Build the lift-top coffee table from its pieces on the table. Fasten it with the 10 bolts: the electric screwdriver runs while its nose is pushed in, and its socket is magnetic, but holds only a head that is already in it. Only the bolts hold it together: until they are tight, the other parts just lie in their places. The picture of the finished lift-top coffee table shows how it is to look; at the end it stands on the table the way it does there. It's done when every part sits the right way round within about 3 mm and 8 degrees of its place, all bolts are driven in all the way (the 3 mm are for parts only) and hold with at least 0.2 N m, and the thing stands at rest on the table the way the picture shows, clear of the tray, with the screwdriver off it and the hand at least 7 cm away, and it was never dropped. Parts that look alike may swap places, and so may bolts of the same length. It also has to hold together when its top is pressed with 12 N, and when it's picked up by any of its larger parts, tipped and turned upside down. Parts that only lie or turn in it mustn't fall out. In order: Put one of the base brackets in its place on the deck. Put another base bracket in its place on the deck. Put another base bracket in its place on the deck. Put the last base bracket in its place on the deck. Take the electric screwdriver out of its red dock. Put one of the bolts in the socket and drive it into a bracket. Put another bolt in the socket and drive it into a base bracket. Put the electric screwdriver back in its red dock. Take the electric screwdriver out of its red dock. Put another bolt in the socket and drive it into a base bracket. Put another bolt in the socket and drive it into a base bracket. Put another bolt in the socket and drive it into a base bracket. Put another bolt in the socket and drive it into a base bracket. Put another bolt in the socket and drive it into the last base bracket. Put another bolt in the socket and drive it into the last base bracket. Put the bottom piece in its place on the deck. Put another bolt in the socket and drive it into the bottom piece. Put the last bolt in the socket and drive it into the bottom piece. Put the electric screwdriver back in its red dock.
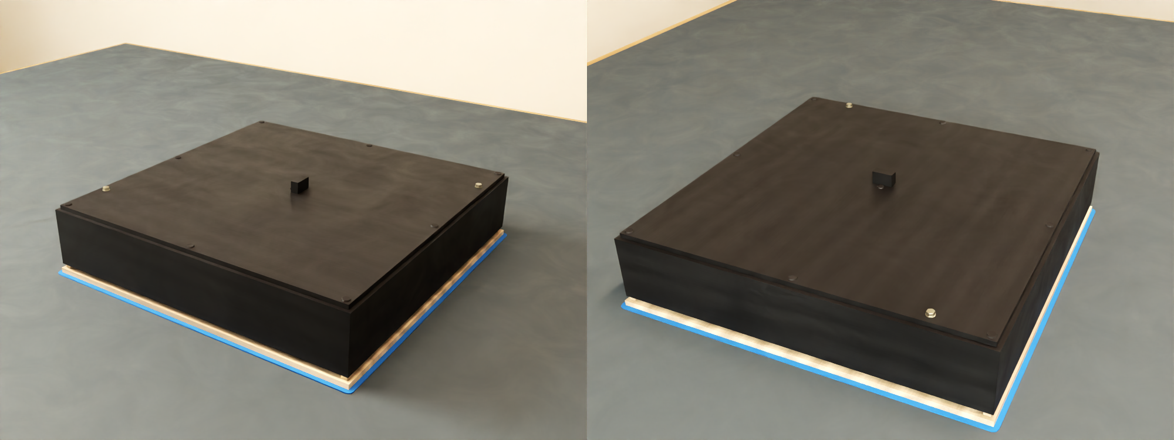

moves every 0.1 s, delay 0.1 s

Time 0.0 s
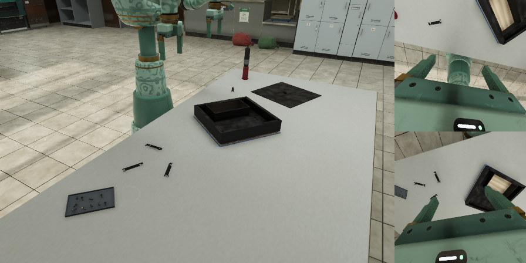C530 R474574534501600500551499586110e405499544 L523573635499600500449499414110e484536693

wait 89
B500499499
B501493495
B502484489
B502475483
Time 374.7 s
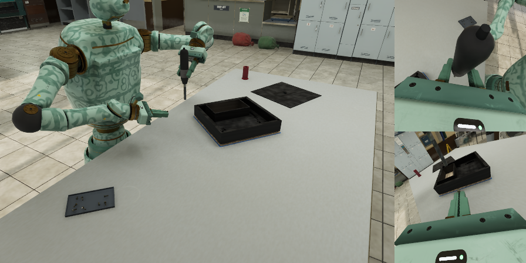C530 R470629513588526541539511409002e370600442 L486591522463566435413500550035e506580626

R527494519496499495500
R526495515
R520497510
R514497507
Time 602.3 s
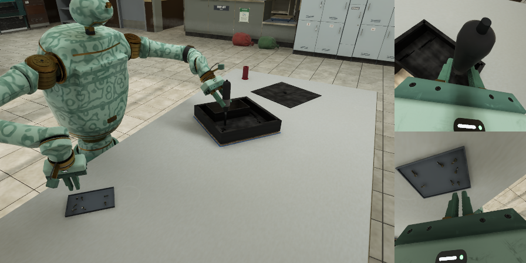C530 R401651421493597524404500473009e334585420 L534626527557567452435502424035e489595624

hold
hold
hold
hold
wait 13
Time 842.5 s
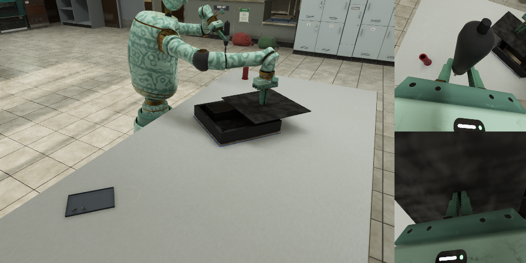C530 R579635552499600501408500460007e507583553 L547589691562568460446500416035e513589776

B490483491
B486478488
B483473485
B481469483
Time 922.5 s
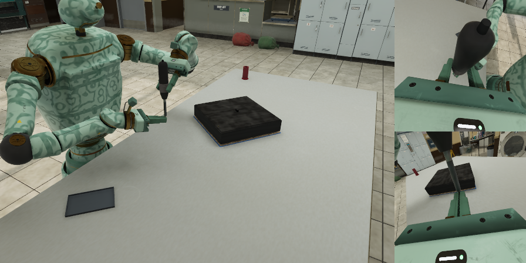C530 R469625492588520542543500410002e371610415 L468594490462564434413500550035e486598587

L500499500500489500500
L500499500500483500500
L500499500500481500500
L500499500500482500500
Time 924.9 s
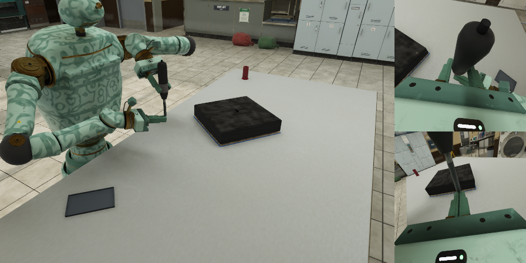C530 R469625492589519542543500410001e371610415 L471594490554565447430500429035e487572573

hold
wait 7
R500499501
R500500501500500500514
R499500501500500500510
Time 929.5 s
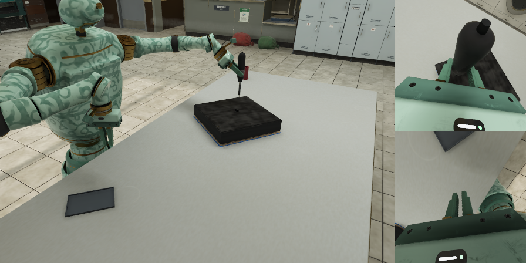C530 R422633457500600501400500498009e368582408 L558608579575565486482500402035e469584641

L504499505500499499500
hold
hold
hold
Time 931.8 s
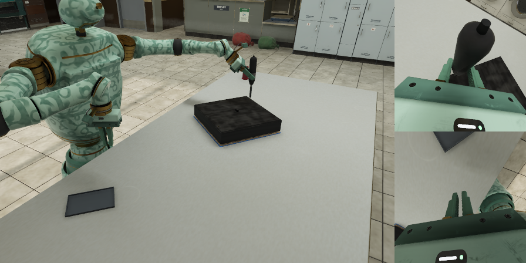C530 R421633457500600501400500499009e368582408 L572615587575565488484501401035e473587636

L499499500
L498499501
hold
L499499499
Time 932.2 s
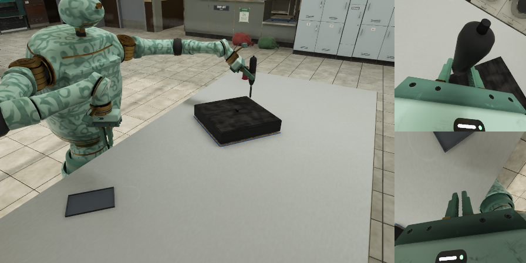C530 R421633457500600501400500499009e368582408 L572615587576564488484500401035e473587636

L500499499
L500498501
hold
L498498501
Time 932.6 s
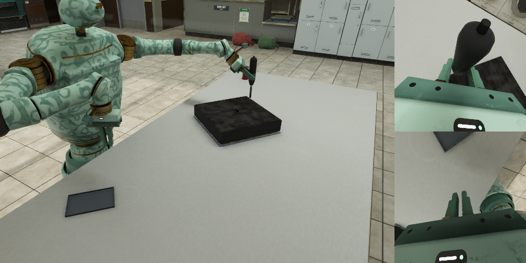C530 R421633457500600501400500499009e368582408 L573615587575565488484500401035e473588636

L498498499
L500498499
L500498500
L500498502
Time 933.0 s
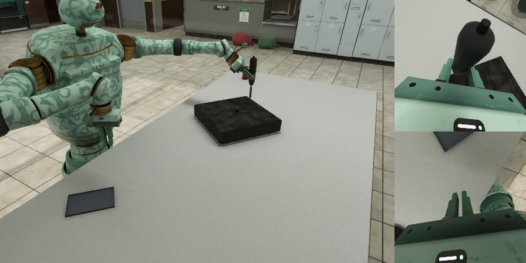C530 R421633457500600501400500499009e368582408 L573615587575565488484501401035e473588636

L498498501
L497498499
L499498498e501497500
L501499499
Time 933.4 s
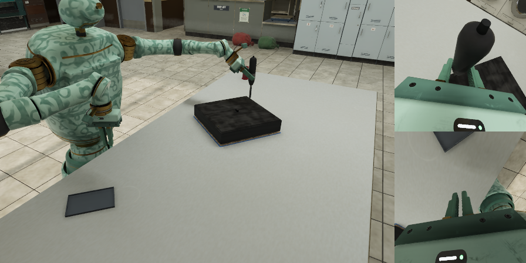C530 R421633457500600501400500499009e368582408 L572615587576565488484500401035e472588637

L500498501499500500500
L497498502
L497498500
L499498497
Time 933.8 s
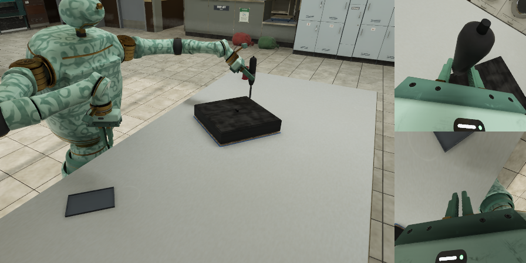C530 R421633457500600501400500499009e368582407 L572615587575564488484500401035e473587637

L501499499
L502498503
L500498502
L498498500
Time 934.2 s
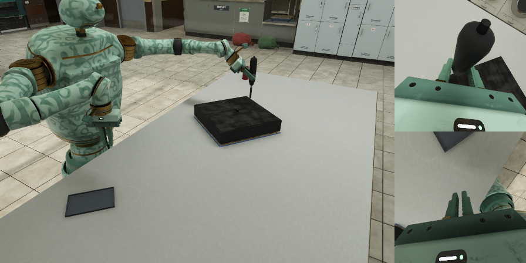C530 R421633457500600501400500499009e368582407 L573616587575565488484500401035e473587636

L498499499
hold
L499499500
hold
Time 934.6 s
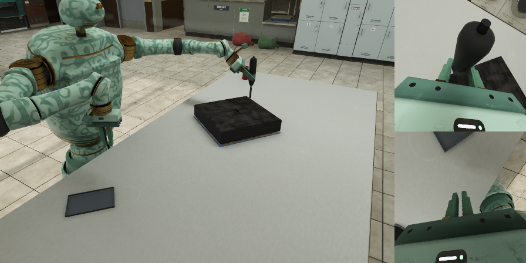C530 R421633457500600501400500499009e368582407 L572616587575565488484500401035e473587636

hold
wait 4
L499501500
L499504500
L499505500
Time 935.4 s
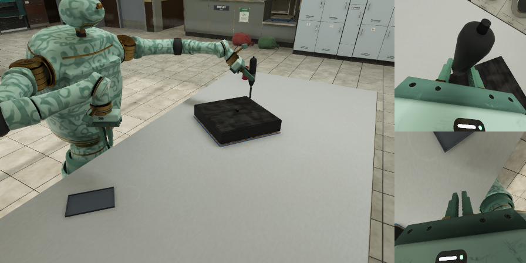C530 R421633457500600501400500499009e368582407 L572616587575565488484500401035e473587637

L499506500
L500506500
hold
L500505500
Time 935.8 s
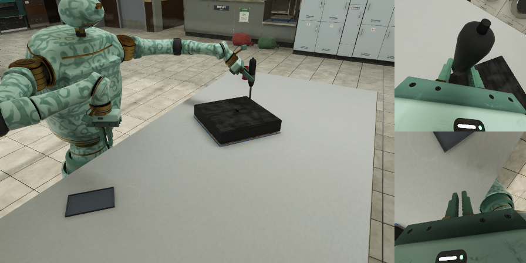C530 R421633457500600501400500499009e368582407 L572617587576564488484500401035e472587637

hold
L500506499
hold
hold
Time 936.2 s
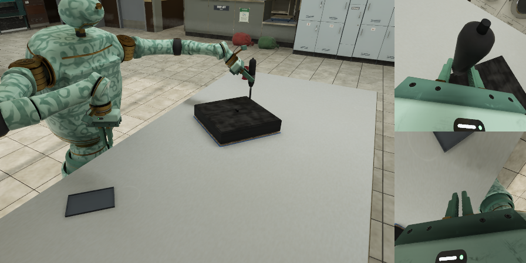C530 R421633457500600501400500499009e368582407 L572618587576564488484500401035e472588637

L500506500
hold
L500506500
hold
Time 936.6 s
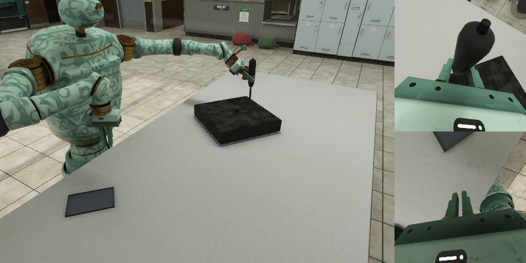C530 R421633457500600501400500499009e368582407 L572618587576564488484500401035e472588637

L500507499
hold
hold
hold
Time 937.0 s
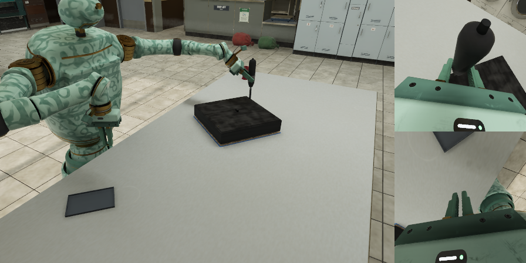C530 R421633457500600501400500499009e368582407 L572618587576564488485500401035e472588637

hold
hold
hold
L500507500
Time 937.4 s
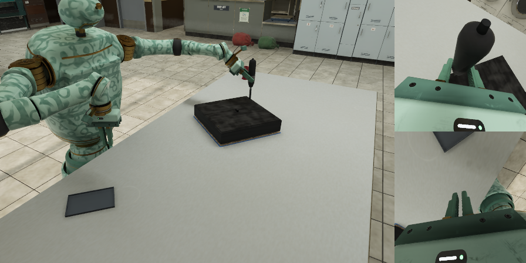C530 R421633457500600501400500499009e368582407 L572618587576564488484500401035e472588637

hold
hold
hold
hold
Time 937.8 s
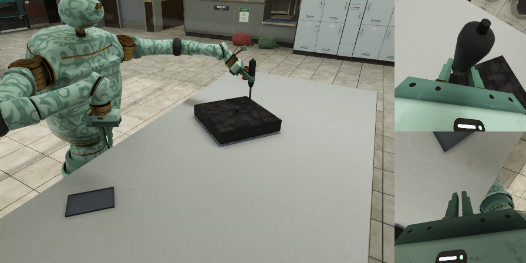C530 R421633457500600501400500499009e368582407 L572618587576564488484500401035e472588637

hold
hold
L500507499
hold
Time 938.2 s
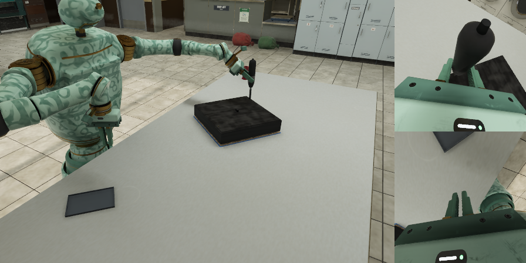C530 R421633457500600501400500499009e368582407 L572618587576564488484500401035e472588637

hold
hold
hold
hold
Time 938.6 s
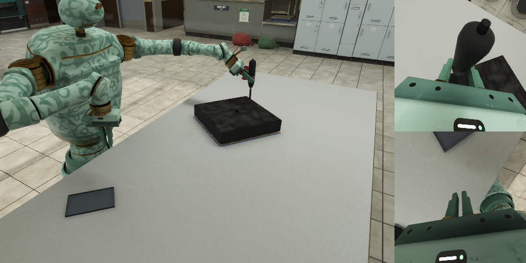C530 R421633457500600501400500499009e368582407 L572619587576564488485500401035e472588637

hold
hold
hold
Le499537489
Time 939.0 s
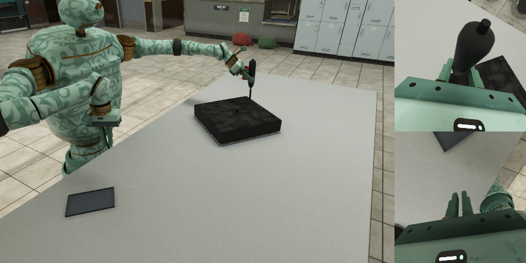C530 R421633457500600501400500499009e368582407 L572619587576564488485500401035e472588637

hold
L500509502
hold
hold
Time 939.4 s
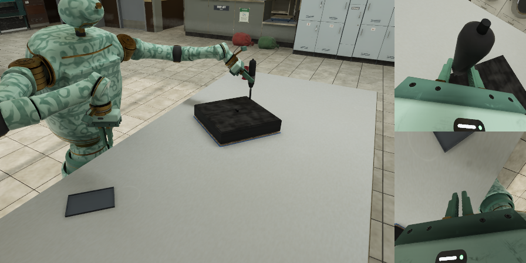C530 R421633457500600501400500499009e368582408 L572619587576564488484500401035e472597635

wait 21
L500506499
L500504499
L500502499
L500499500
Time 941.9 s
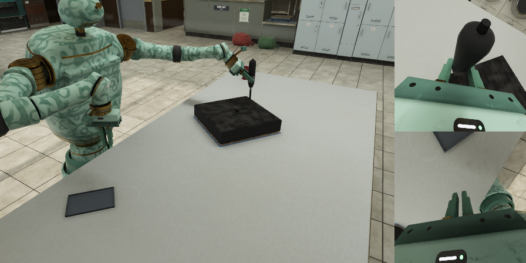C530 R421633457500600501400500499009e368582408 L572619587576564488485500401035e472597635

L500496500
L500495500
L499493500
L499492500
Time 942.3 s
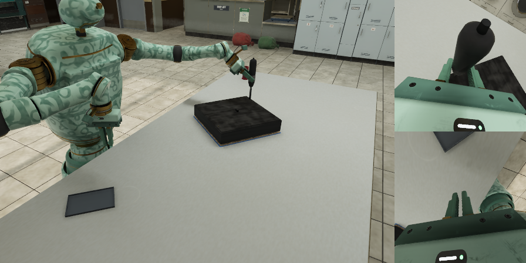C530 R422633457500600501400500499009e368582407 L572618587575565488484500401035e472596634

L499494500
L499498500
hold
hold
